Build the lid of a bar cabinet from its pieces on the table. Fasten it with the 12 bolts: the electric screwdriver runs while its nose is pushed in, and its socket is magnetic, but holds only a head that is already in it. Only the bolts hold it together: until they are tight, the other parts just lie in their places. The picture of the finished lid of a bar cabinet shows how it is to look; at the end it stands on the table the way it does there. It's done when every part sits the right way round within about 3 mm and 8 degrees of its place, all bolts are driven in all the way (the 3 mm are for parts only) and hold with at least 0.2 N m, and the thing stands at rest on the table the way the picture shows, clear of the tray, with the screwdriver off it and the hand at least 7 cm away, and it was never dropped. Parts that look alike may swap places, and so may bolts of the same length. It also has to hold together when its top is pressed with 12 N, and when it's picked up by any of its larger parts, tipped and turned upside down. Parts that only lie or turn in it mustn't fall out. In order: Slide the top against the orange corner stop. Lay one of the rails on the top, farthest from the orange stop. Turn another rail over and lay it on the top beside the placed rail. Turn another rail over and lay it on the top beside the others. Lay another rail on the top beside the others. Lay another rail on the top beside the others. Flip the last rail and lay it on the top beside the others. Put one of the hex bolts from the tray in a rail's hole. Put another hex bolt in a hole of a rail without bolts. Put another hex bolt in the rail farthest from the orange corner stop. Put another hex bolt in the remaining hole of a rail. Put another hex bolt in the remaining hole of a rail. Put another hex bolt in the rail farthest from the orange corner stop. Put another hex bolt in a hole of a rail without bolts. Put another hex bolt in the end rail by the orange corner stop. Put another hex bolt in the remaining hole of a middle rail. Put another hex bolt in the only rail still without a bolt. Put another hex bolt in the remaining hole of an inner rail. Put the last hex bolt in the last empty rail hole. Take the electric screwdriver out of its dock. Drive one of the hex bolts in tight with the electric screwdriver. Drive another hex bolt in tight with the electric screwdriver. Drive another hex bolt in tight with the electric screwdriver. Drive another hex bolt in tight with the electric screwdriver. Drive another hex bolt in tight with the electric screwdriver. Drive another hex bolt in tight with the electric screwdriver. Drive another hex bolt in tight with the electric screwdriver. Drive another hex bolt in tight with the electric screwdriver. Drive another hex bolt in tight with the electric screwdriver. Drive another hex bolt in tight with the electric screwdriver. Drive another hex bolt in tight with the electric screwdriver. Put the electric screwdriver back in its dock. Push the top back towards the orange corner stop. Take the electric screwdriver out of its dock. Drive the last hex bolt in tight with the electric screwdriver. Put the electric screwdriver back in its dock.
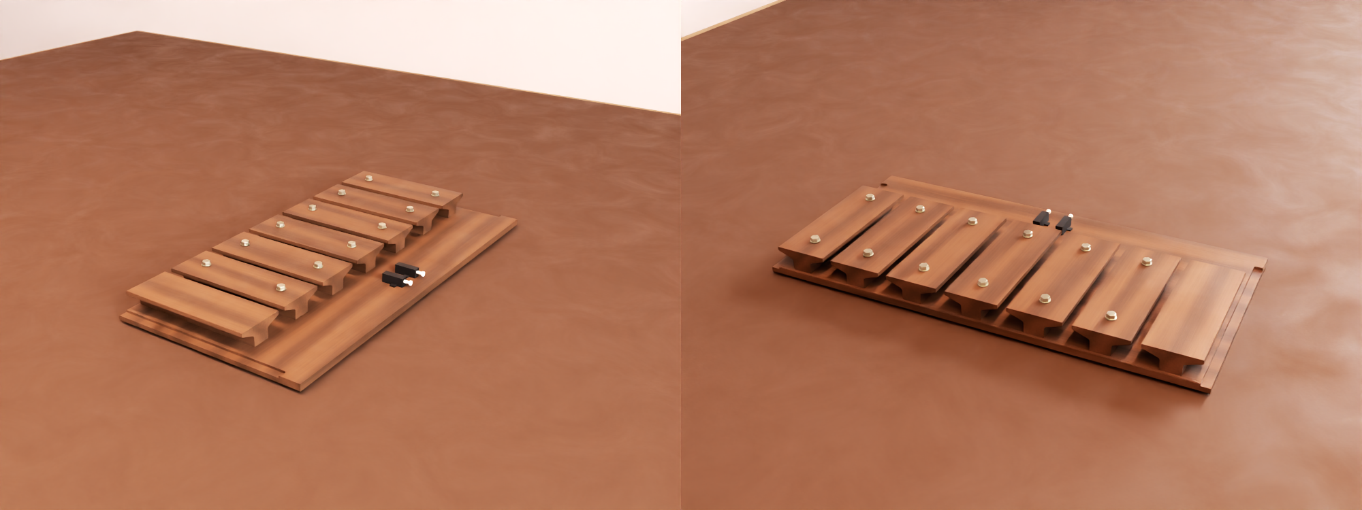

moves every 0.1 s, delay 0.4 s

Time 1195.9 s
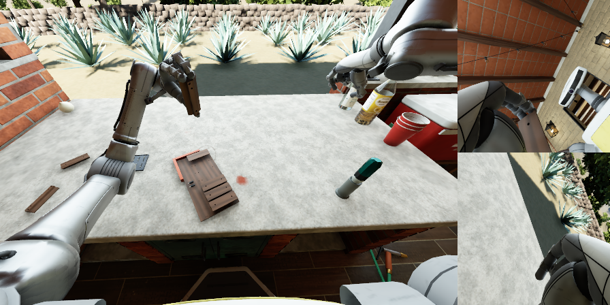C546 R594556376538591520455500589030t514519622i516583624m507547580r489544571e638505272 L475540335563525426494596528099t509508634i527393636m507393636r489454560e411593317

Lt498486502
Lt498486502
Lt498486502
Lt498486503
Lt498486503
Lt498486502
Lt499486502
Lt499486502
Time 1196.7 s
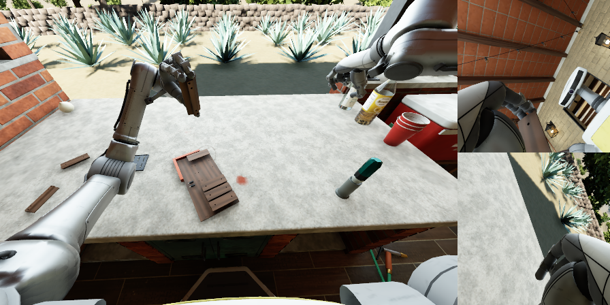C546 R594556376538591519455500589030t514519622i516583624m507547580r489544571e638505272 L475540335562525426494596528099t509508633i527393636m507393636r489454560e411593317

Lt499486502
Lt499486502
Lt499486502
Lt499486503
